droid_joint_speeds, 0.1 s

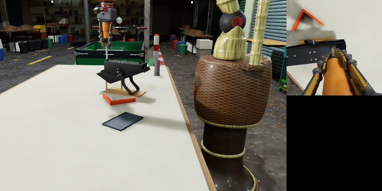R joints -2 22 20 79 -2 54 118, 694 17 265, 6 -3 -100, 90 -42 7, 26. Torso joints 215. Base. Camera 455 1289 400, 3 -95 -31, -100 -3 1

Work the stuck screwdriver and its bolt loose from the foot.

[0.00, 0.01, 0.00, -0.01, 0.00, 0.00, 0.00, 0.95, 0.000, 0.000, 0.000, 0.00]
